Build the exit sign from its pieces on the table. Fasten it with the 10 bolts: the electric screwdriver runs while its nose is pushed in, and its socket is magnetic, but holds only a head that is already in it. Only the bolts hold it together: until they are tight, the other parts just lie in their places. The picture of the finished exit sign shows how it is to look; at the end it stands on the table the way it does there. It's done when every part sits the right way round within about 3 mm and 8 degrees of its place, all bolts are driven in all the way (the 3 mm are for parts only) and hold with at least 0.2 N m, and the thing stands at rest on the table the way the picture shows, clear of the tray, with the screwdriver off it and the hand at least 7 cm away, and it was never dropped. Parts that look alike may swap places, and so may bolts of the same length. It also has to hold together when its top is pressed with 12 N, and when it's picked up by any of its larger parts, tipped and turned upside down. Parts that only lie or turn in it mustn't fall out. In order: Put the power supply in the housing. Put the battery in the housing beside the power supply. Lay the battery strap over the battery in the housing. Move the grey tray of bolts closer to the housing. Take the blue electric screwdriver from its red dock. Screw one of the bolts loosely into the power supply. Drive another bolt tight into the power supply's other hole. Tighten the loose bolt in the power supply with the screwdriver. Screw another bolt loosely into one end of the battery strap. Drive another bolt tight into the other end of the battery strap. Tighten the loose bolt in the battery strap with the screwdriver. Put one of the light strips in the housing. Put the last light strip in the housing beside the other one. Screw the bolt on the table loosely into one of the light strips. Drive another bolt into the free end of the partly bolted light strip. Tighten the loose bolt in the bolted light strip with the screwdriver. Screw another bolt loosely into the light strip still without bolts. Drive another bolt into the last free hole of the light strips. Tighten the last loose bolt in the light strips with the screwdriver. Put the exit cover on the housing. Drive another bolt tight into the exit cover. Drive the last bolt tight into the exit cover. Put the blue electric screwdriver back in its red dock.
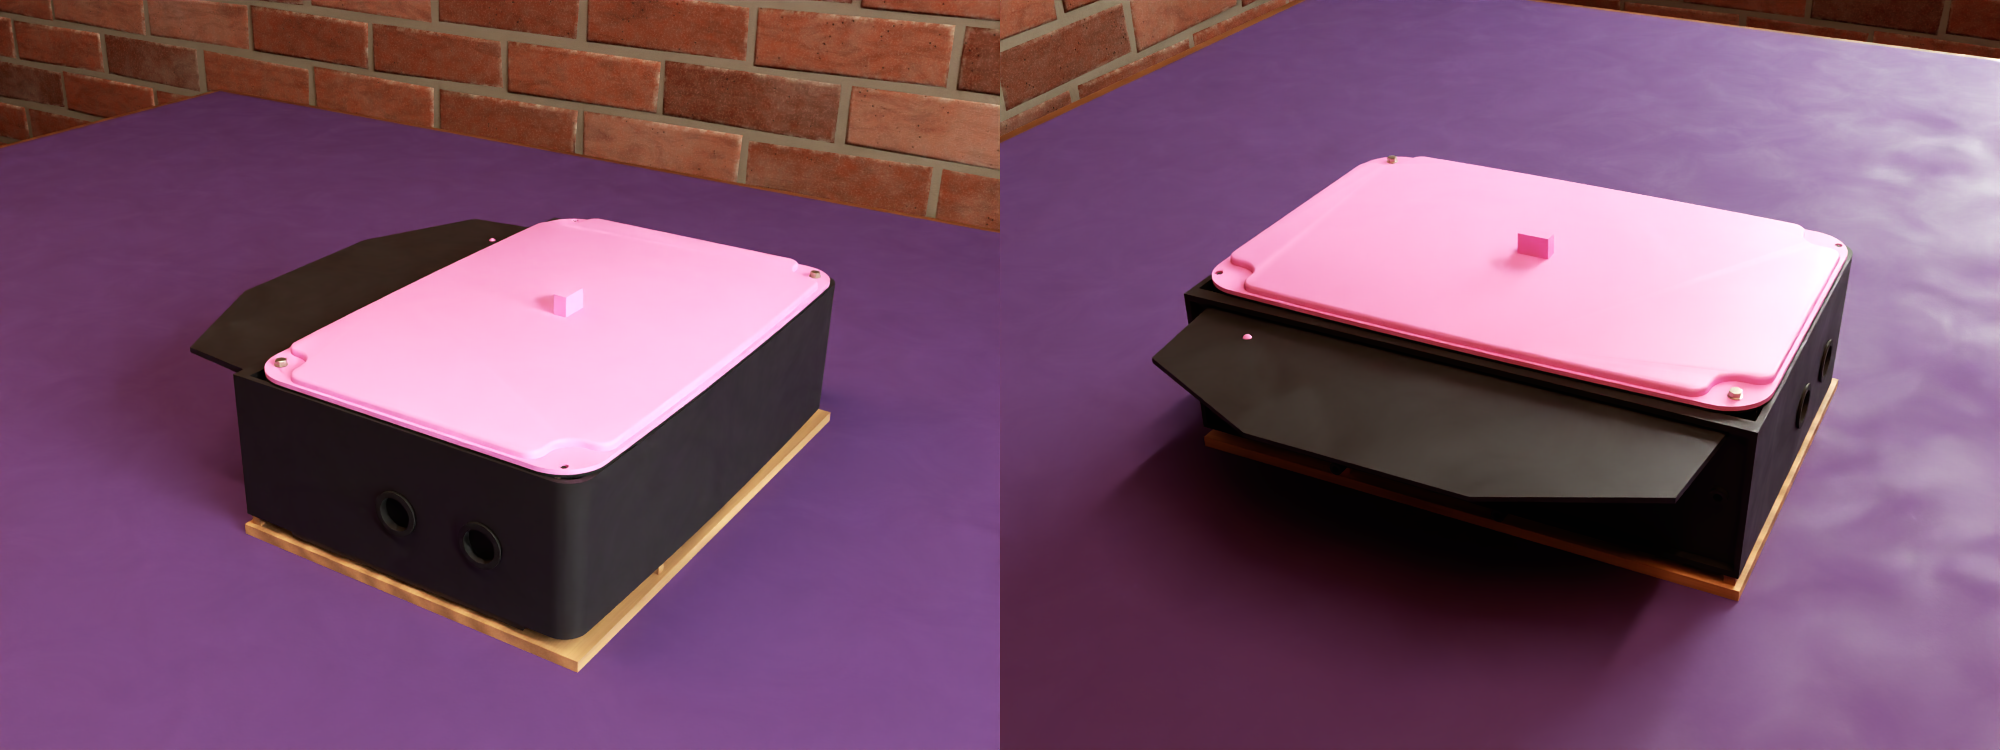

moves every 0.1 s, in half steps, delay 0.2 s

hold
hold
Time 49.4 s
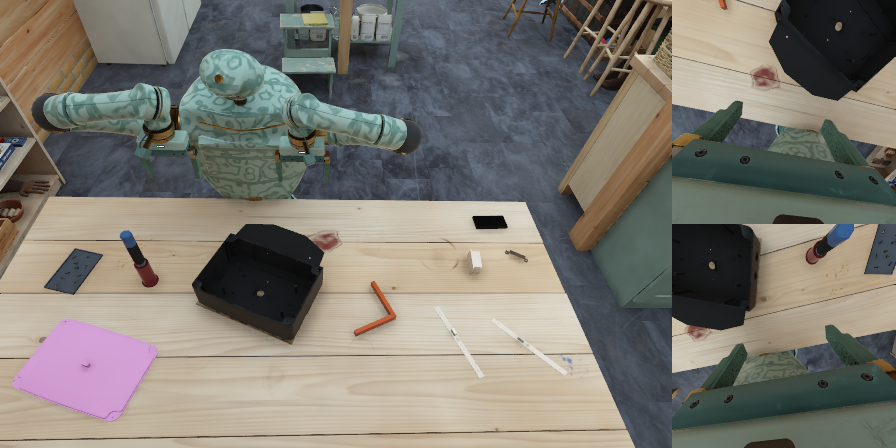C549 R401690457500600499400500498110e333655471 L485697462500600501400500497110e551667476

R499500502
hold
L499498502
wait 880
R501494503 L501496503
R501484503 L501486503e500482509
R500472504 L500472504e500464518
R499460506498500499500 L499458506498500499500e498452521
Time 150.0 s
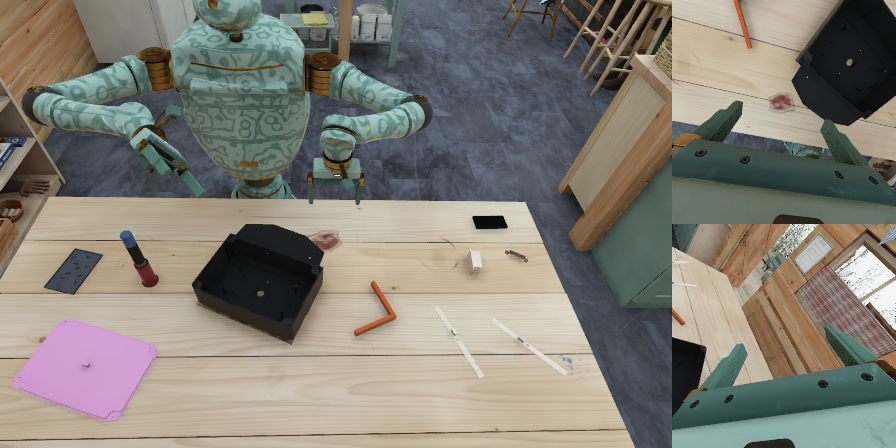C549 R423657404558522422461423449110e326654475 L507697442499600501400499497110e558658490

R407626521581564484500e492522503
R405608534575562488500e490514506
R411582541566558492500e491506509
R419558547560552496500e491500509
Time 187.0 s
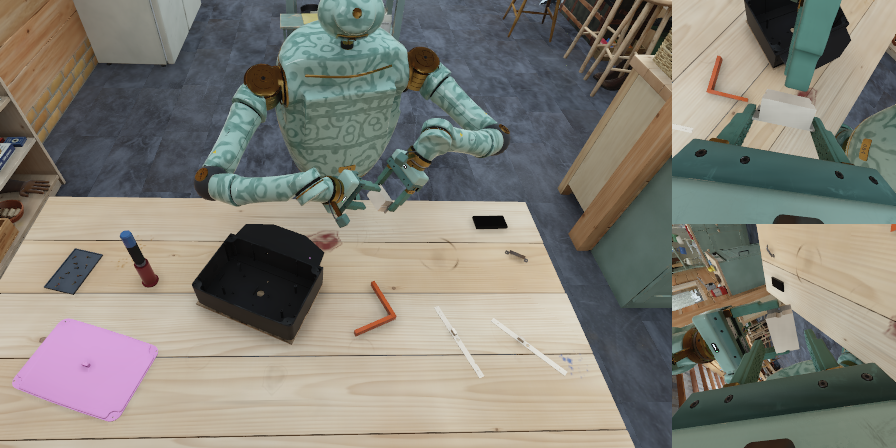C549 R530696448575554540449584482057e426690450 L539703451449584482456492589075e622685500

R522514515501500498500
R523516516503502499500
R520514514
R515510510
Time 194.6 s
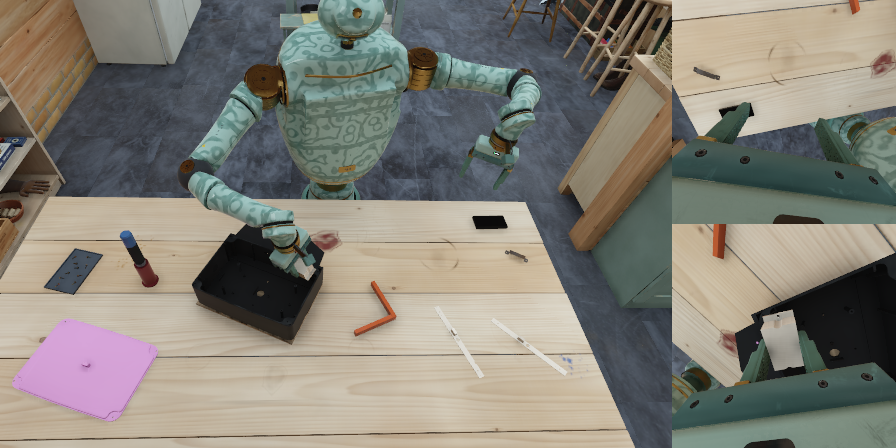C549 R479741416516598508451515414039e414689456 L616705474487599496404489527091e647664543

R450556471486484520500 L574516521507474486500
R478552487 L555510516505480489500
R494532495496498503500 L531506509
L510502503502498496500
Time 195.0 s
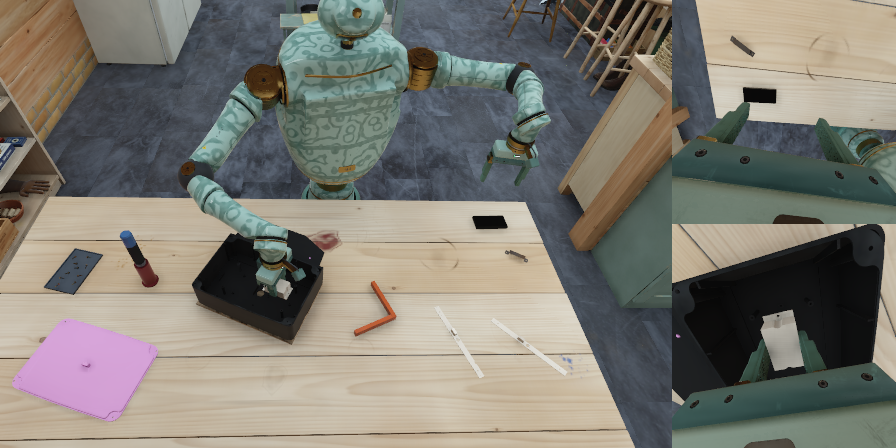C549 R467754410501600500461501408039e414692458 L632709479498600500400498506091e648663549

hold
hold
hold
hold
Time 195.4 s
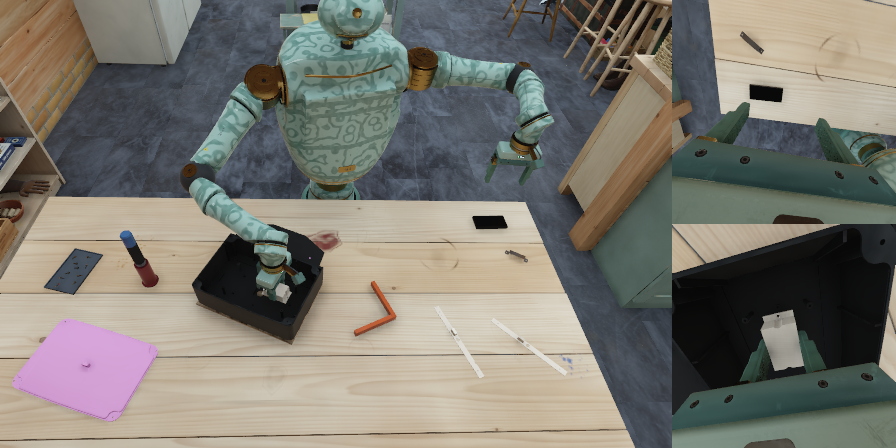C549 R467755409501600499461500408039e415693458 L634709479499600501400499505091e648663549

L499498502
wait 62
R500502500
R502512501
R504522502
R504530502501500498500
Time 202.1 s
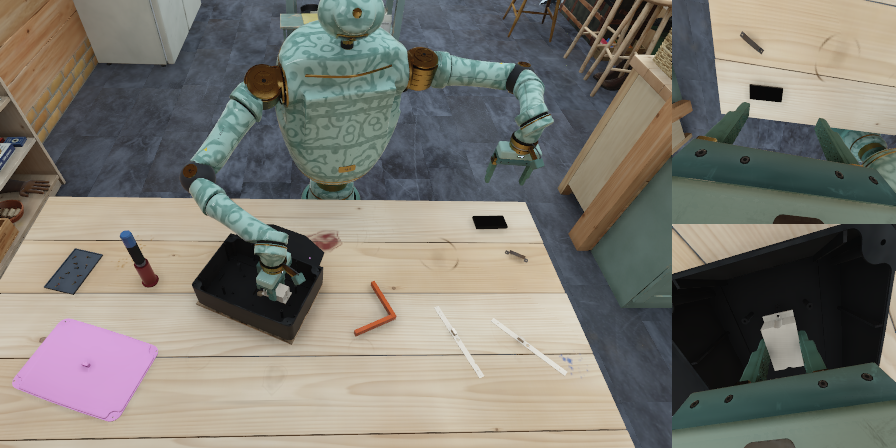C549 R467756409501600499461500408039e415694458 L634709479499600501400499505091e648663549

R502530501
R500522500
R500516500
R502510501500498500500
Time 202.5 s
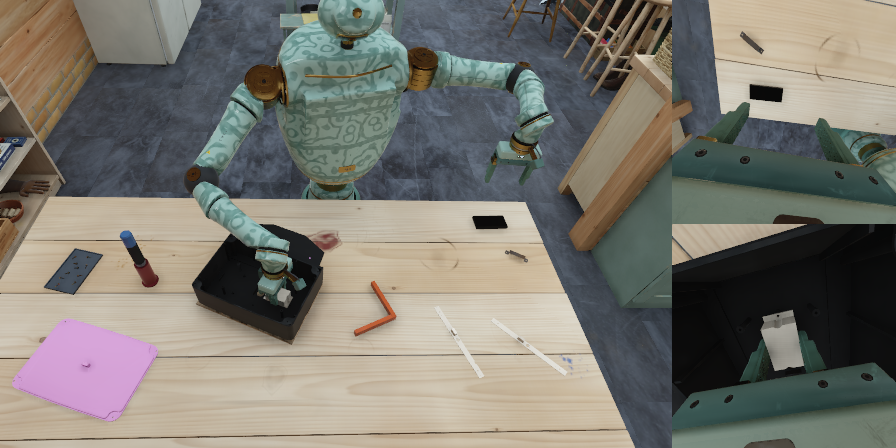C549 R468763409502600500461501408039e417696459 L634709479499600501400499505091e648663549

R502506501
hold
hold
hold
hold
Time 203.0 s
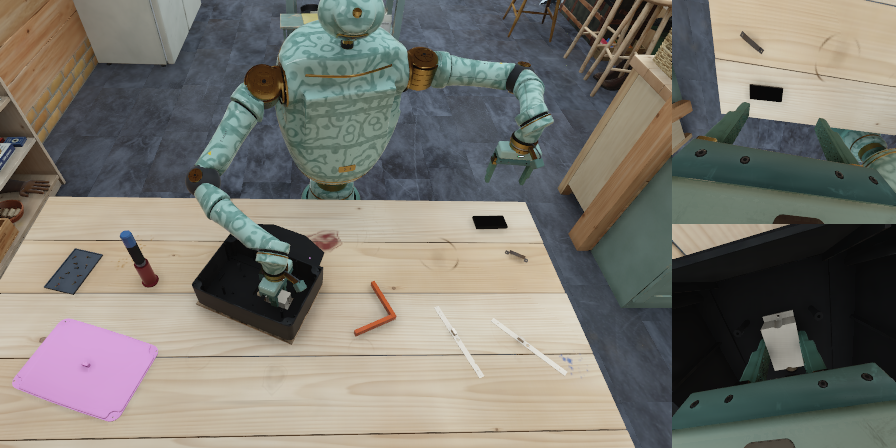C549 R468764409501600500462500408039e417697459 L634709479499600501400499505091e648663549

R499504502
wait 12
R499504502500500500518
hold
hold
hold
R500492500
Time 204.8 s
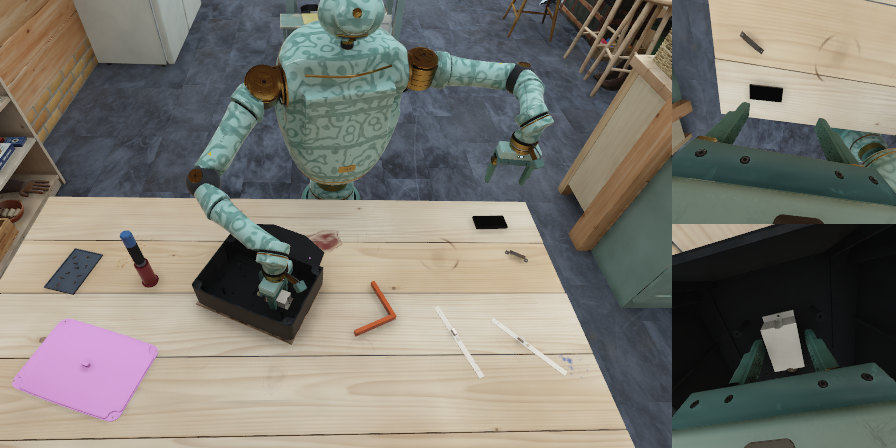C549 R468765409501600500462501408057e417697459 L634709479499600501400499505091e648663549

R500476500
R499452502
R499428502
R499410502
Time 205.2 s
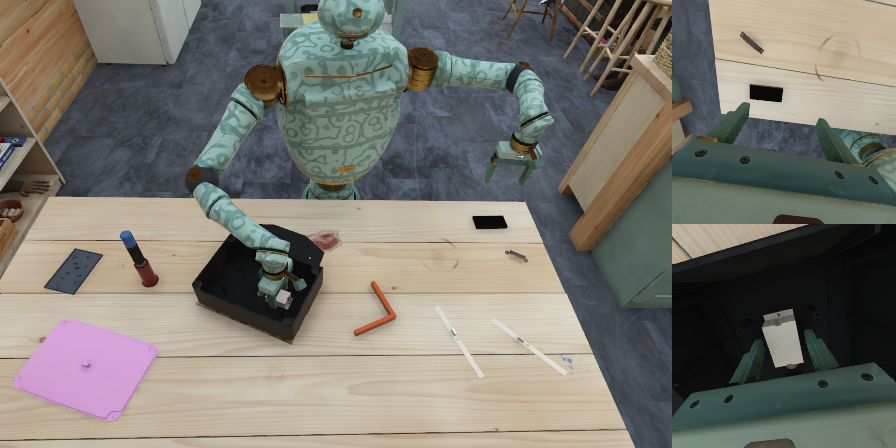C549 R468759410502600500462500408057e416695458 L634709479499600501400499505091e648663549

R499400502
R497394501
R498390499
R500390500
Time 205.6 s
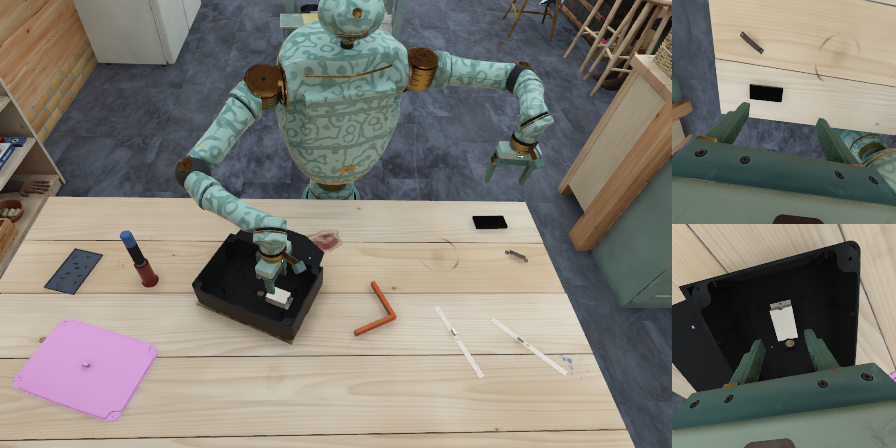C549 R468735410502600499462500408057e412685456 L634709479499600501400499505091e648663549

R502394501
R504404502
R504422502
R501448503
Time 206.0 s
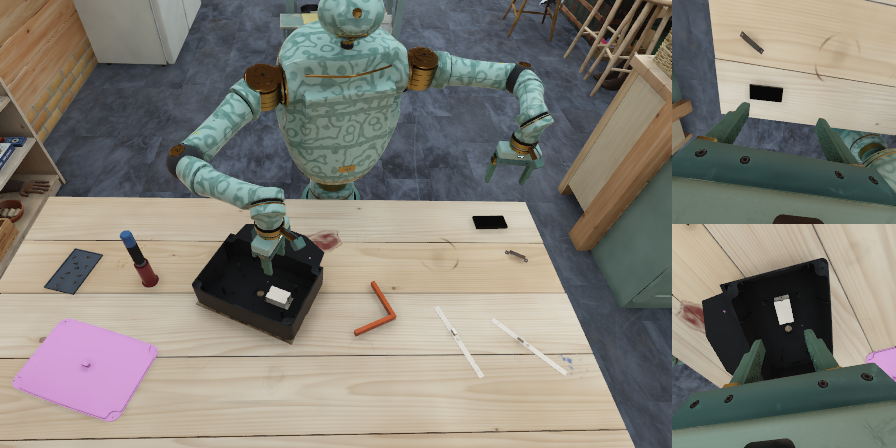C549 R468713410502600499462500408057e412673453 L634709479499600501400499505091e648663549

R499474502
Re504504497
hold
hold
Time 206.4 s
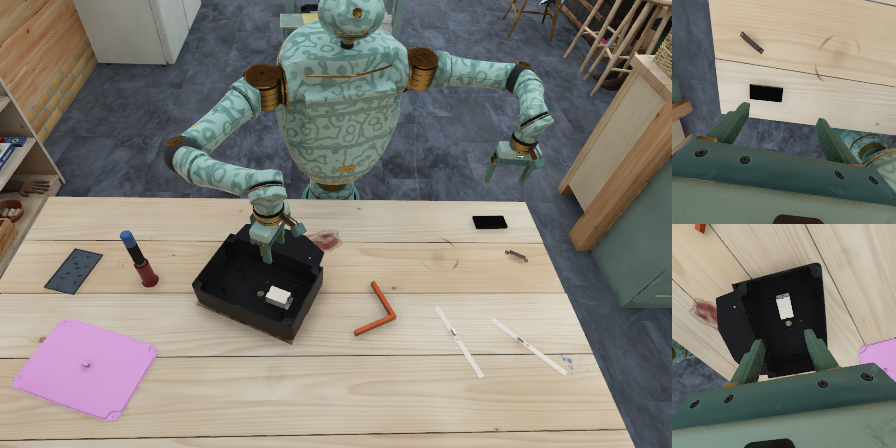C549 R468708410501600500462500408057e412670452 L634709479499600501400499505091e648663549

hold
hold
hold
hold
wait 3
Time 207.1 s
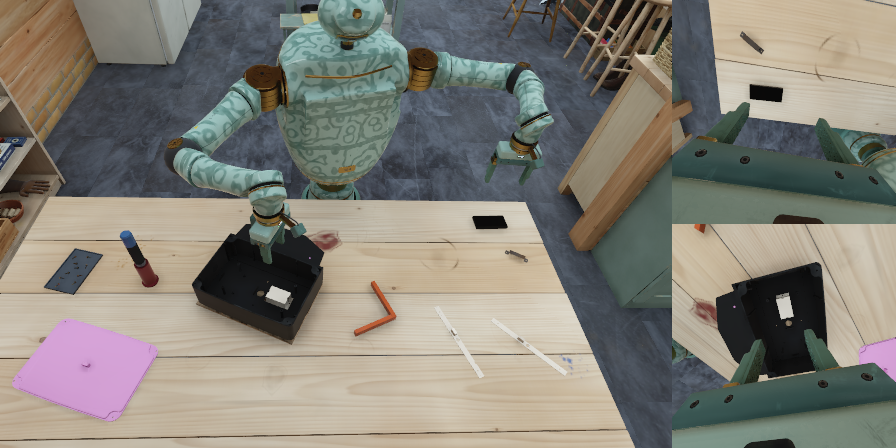C549 R468708410502600500462501408057e412670452 L634709479499600501400499505091e648663549

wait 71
L501502503498502499497
L507520508498518499500
L514540513500538500493
L520560519502556501500
L524574523500568500495
L523580525498574499500
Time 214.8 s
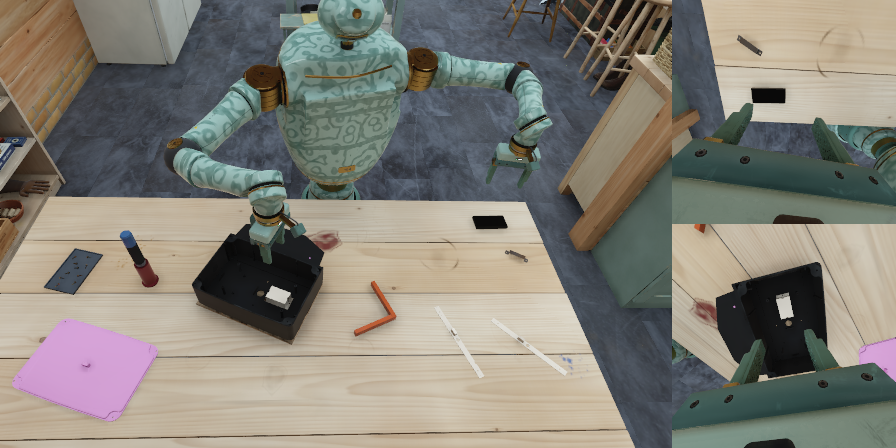C549 R468708410502600500462501408057e412670452 L636717481500600501405499531083e648665553

L523580525498576499494
L524578523500574500500
L525580521500574500495
L526580524500574500500
